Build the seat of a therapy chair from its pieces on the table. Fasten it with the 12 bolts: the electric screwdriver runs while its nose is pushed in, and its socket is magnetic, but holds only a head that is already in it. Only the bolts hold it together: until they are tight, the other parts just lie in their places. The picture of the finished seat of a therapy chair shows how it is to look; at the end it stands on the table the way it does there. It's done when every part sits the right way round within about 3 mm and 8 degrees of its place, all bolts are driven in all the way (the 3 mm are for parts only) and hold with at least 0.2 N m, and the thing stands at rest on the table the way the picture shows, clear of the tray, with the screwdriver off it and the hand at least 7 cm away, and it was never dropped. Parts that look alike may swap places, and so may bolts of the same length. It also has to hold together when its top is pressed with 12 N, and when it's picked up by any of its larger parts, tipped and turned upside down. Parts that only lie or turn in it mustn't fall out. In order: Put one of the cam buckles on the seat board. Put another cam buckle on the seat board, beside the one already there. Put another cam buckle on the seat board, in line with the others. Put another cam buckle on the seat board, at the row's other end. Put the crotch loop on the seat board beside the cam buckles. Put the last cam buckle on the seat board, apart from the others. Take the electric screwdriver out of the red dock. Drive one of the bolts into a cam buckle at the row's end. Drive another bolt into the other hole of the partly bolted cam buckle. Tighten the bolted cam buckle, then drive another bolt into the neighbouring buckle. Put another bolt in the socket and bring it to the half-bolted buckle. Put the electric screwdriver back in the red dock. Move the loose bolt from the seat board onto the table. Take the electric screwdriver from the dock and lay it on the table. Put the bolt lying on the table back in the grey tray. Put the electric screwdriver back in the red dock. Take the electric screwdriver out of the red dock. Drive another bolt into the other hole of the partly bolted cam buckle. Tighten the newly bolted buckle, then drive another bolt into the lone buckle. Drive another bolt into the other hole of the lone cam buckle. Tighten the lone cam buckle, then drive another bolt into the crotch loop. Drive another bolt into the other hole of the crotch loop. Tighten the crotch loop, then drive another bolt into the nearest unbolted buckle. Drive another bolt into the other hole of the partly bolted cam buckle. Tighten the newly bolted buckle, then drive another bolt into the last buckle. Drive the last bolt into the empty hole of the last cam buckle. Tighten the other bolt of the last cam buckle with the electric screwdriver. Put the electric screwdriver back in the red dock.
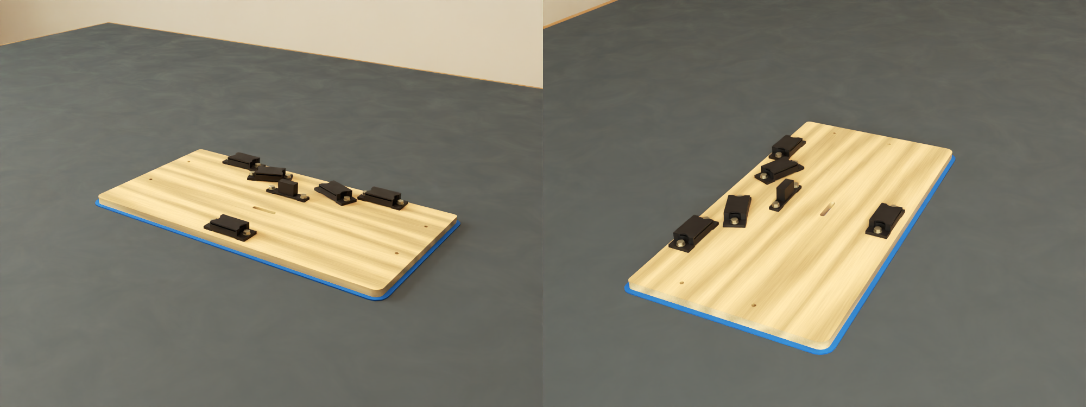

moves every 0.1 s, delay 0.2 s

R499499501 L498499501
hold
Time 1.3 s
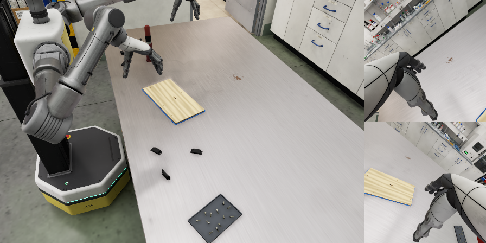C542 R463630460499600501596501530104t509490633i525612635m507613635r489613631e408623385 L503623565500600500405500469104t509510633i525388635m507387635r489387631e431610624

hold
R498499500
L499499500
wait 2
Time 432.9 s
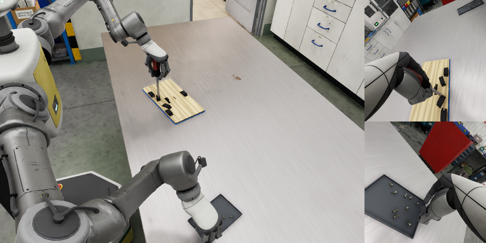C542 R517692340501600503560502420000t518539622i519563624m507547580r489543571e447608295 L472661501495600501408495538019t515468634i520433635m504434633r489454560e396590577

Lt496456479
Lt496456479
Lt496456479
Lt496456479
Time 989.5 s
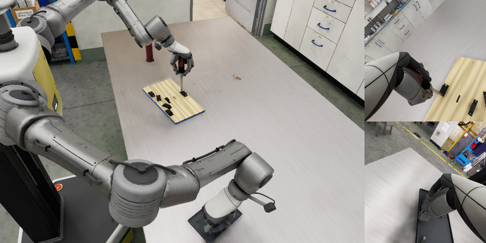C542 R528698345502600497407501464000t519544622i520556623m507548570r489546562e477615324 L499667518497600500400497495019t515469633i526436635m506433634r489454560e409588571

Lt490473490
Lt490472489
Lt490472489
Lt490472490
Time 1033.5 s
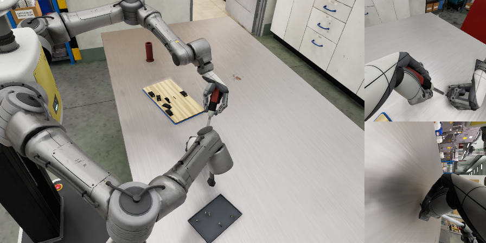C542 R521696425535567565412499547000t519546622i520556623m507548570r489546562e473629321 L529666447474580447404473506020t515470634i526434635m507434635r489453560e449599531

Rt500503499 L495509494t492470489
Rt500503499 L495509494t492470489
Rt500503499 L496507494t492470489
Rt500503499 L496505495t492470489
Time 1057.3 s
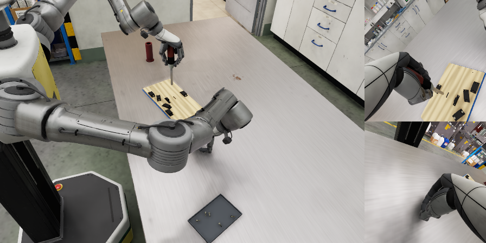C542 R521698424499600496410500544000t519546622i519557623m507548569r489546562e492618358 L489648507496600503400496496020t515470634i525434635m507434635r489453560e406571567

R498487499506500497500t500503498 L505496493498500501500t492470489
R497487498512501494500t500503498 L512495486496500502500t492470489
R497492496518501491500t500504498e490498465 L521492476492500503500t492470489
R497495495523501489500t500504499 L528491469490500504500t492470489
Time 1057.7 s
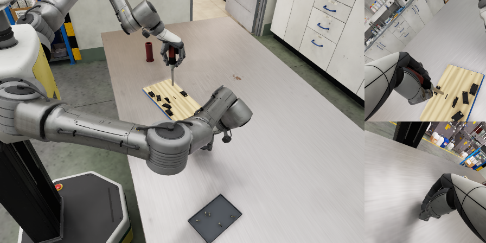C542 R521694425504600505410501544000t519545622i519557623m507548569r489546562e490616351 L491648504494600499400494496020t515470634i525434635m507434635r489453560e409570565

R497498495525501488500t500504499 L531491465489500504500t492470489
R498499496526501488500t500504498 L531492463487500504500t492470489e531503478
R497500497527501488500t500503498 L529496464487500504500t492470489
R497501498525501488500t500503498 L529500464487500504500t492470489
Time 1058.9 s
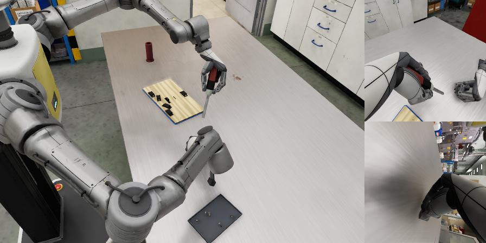C542 R521696425534567566412499547000t519545622i520557623m507548569r489546562e473630321 L529652457473582450404473507020t515470634i525434635m507434635r489453560e445589536

Rt500504499 L500510492t492470489
Rt500504499 L498505497t492470489
Rt500503498 L498501500t492470489
Rt500503498 Lt492470489
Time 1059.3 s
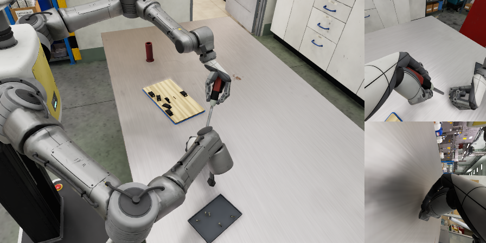C542 R521696425534567566412499547000t519546622i519557623m507548569r489546562e473630321 L530657452473581447404473507020t515470634i525434635m507434635r489453560e448593533

Rt500503498 Lt492470489
Rt500504498 Lt492470489
Rt500504499 Lt492470489
Rt500504499 Lt492470489
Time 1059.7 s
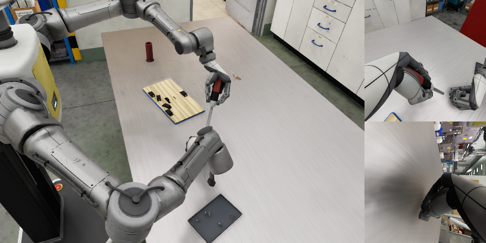C542 R521696425534567566412499547000t519545622i520557623m507548569r489546562e473630321 L530657452474581447404473507020t515470634i525434635m507434635r489453560e448593533

Rt500504498 Lt492470489
Rt500503498 Lt492470489
Rt500503498 Lt492470489
Rt500504498 Lt492470489
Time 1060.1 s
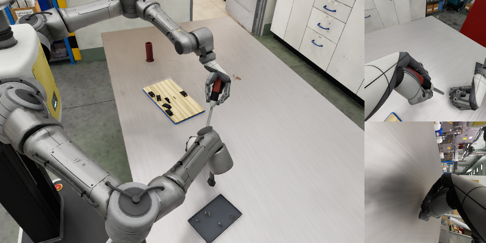C542 R521696425534567566412499547000t519546622i519557623m507548569r489546562e473630321 L530657452474581447404473507020t515470634i525434635m507434635r489453560e448593533

Rt500504499 Lt492470489
Rt500504499 Lt492470489
Rt500504498 Lt492470489
Rt500503498 Lt492470489
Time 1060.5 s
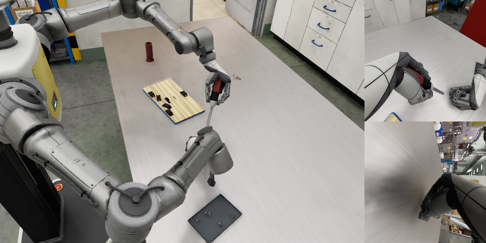C542 R521696425534567566412499547000t519546622i519557623m507548569r489546562e473630321 L530657452474581447404473507020t515470634i525434635m507434635r489453560e448593533

Rt500503498 Lt492470489
Rt500504498 Lt492470489
Rt500504498 Lt492470489
Rt500504499 Lt492470489
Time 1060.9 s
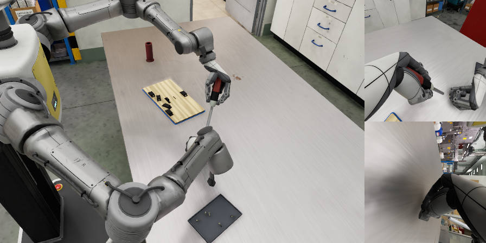C542 R521696425534567566412499547000t519545622i520557623m507548569r489546562e473630321 L530657452474581447404473507020t515470634i525434635m507434635r489453560e448593533

Rt500504499 Lt492470489
Rt500504498 Lt492470489
Rt500503498 Lt492470489
Rt500503498 Lt492470489
Rt500504498 Lt492470489
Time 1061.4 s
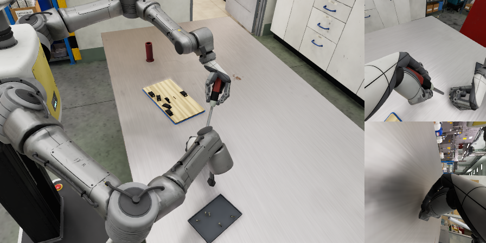C542 R521696425534567566412499547000t519546622i519557623m507548569r489546562e473630321 L530657452474581447404473507020t515470634i525434635m507434635r489453560e448593533

Rt500504498 Lt492470489
Rt500504499 Lt492470489
Rt500504499 Lt492470489
Rt500504498 Lt492470489
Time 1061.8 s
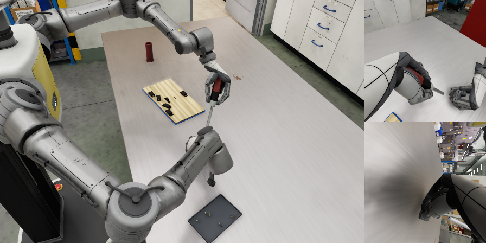C542 R521696425534567566412499547000t519545622i520557623m507548569r489546562e473630321 L530657452474581447404473507020t515470634i525434635m507434635r489453560e448593533

Rt500503498 Lt492470489
Rt500503498 Lt492470489
Rt500504498 Lt492470489
Rt500504498 Lt492470489
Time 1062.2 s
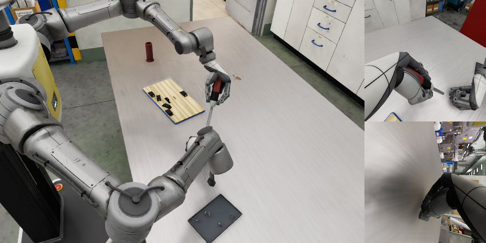C542 R521696425534567566412499547000t519545622i520557623m507548569r489546562e473630321 L530657452474581447404473507020t515470634i525434635m507434635r489453560e448593533

Rt500504499 Lt492470489
Rt500504499 L498499500t492470489
Rt500504498 L497502497t492470489
Rt500503498 L496507494t492470489
Rt500503498 L495512491t492470489
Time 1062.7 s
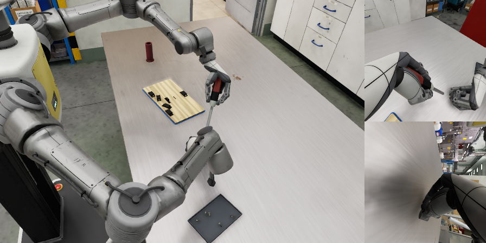C542 R521696425534567566412499547000t519546622i519557623m507548569r489546562e473630321 L530658452474581447404473507020t515470634i525434635m507434635r489453560e448593532

Rt500504498 L494514489t492470489e505507492
Rt500504498 L494512491t492470489
Rt500504499 L496507494t492470489
Rt500504499 Lt492470489
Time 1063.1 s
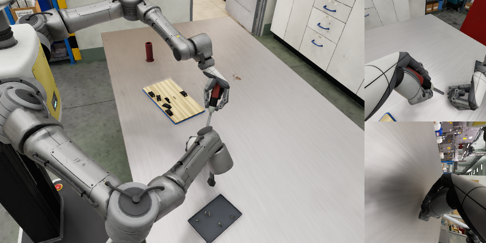C542 R521696425534567566412499547000t519545622i520557623m507548569r489546562e473630321 L529664448474581447404473507020t515470634i525434635m507434635r489453560e449595530

Rt500504498 Lt492470489
Rt500503498 L498498501t492470489
Rt500503498 Lt492470489
Rt500504498 Lt492470489
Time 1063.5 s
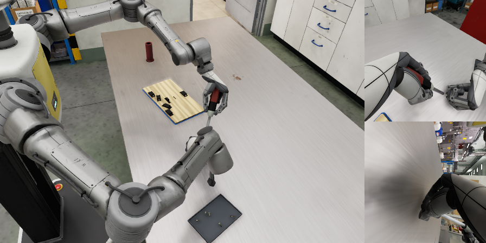C542 R521696425534567566412499547000t519546622i519557623m507548569r489546562e473630321 L528665447474581447404473507020t515470634i525434635m507434635r489453560e449596530

Rt500504498 Lt492470489
Rt500504499 Lt492470489
Rt500504499 Lt492470489
Rt500504498 Lt492470489
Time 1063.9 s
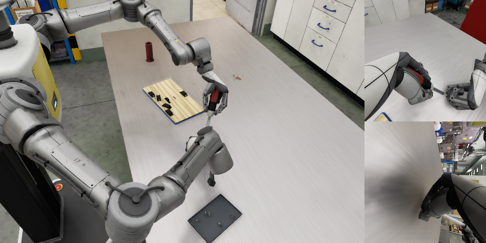C542 R521696425534567566412499547000t519545622i520557623m507548569r489546562e473630321 L528665447474581447404473507020t515470634i525434635m507434635r489453560e449596530

Rt500504498 Lt492470489
Rt500503498 Lt492470489
Rt500504498 Lt492470489
Rt499504498 Lt492470489
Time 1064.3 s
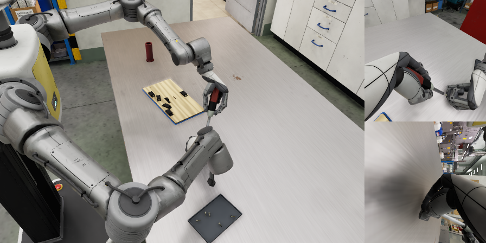C542 R521696425534567566412499547000t519546622i519557623m507548569r489546562e473630321 L528665447474581447404473507020t515470634i525434635m507434635r489453560e449596530

Rt499504498 Lt492470489
Rt499504498 Lt492470489
Rt499504498 Lt492470489
Rt499504498 Lt492470489
Rt499504498 Lt492470489
Rt499504498 Lt492470489
Rt499504498 Lt492470489
Rt499504498 Lt492470489
Rt499504498 Lt492470489
Rt499504498 L498499500t492470489
Rt499504498 L497503497t492470489
Rt499504498 L496508494t492470489
Rt499504498 L496509493t492470489
Rt499504498 L497507494t492470489
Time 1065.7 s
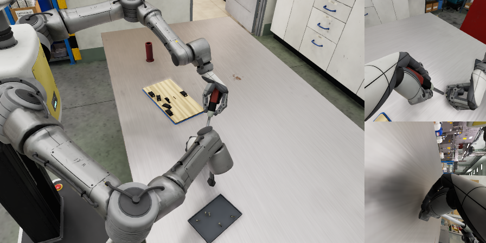C542 R521696425534567566412499547000t519545622i520557623m507548569r489546562e473630321 L528666446474581447404473507020t515470634i525434635m507434635r489453560e450597529

Rt499504498 L497505496t492470489
Rt499504498 L497503497t492470489e502502495
R499498500t499504498 L497503498t492470489
Rt499504498 L497502498t492470489
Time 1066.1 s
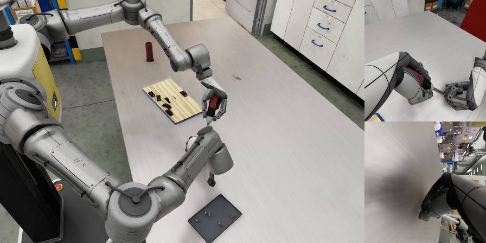C542 R521696425534567566412499547000t519545622i520557623m507548569r489546562e473631321 L527670443474581447404473507020t515470634i525434635m507434635r489453560e451598528

Rt499504498 L497502498t492470489
Rt499504498 L497503498t492470489
Rt499504498 L497503498t492470489
Rt499504498 L496502497t492470489
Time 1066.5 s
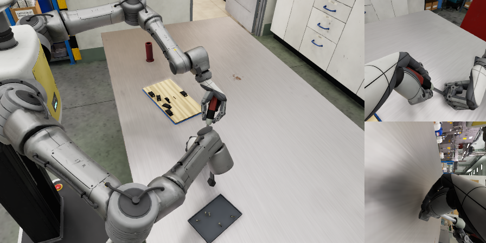C542 R521696424534567566412499547000t519545622i519557623m507548569r489546562e473631321 L527672442474581447404473507020t515470634i525434635m507434635r489453560e451599527

Rt499504498 L496502497t492470489
Rt499504498 L497503497t492470489
Rt499504498 L497503497t492470489
Rt499504498 L497503497t492470489
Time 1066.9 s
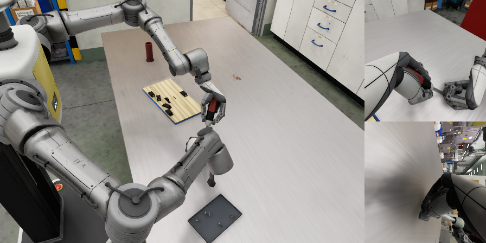C542 R521696424534567565412499547000t519545622i519557623m507548569r489546562e473631321 L526673441474581447404473507020t515470634i525434635m507434635r489453560e451599527

Lt492470489
Ri501496498 Lt492470489
Rt500504499 L497500499t492470489
L498499500t492469489i498514495m499511495
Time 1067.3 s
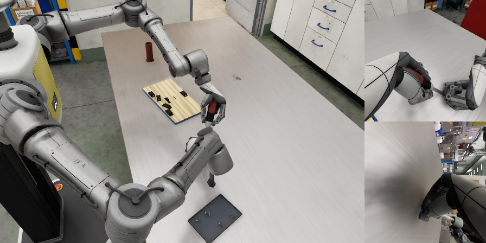C542 R521697424534567565412499547000t519545621i519558624m507548569r489546562e473631321 L526674441474581447404473507020t515470634i525434635m507435635r489453560e451599527

Rt500503499 L498498501t492470489
Rt500504499 L498497501t492470489
L499496501t492470489m500512495
L499496502t492470489
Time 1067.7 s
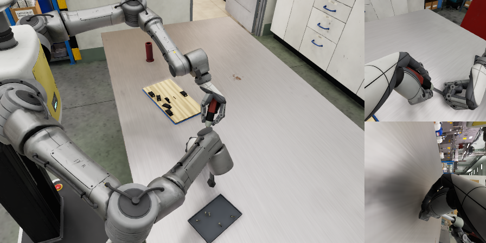C542 R521696424534567565412499547000t519546621i520558624m507548569r489546562e473631321 L526673441474581447404473507019t515470634i526434635m506435635r489453560e451599527

L499494503t492470489
L500491505t492470489
L502485508t492470489m499512495
L503480512t492470489
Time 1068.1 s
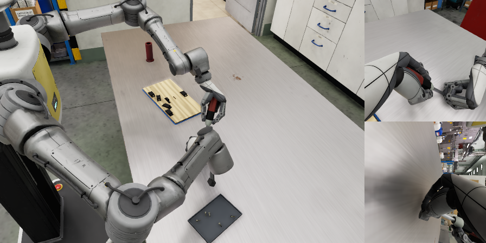C542 R521696425534567566412499547000t519546622i520557623m507548569r489546562e473631321 L527672442474581447404473507020t515470634i526434635m507434635r489453560e451598528

Ri500496498 L505475516t492470489e497491505
R499499501 L506472519t492470489
L505475516t492470489
L503483513t492470489
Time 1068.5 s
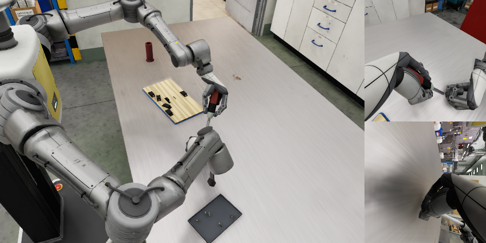C542 R521696425534567566412499547000t519546622i520557623m507548569r489546562e473630321 L529663447474581447404473507019t515470634i526434635m507434635r489453560e449594531

L501490507t492470489
Lt492470489
L499498501t492470489
Lt492470489
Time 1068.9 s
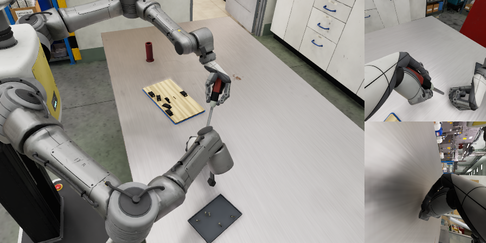C542 R521696425534567566412499547000t519546622i520557623m507548569r489546562e473630321 L531657452474581447404473507019t515470634i526434635m507434635r489453560e448593532

Lt492470489
Lt492470489
Lt492470489
Lt492470489
Lt492470489
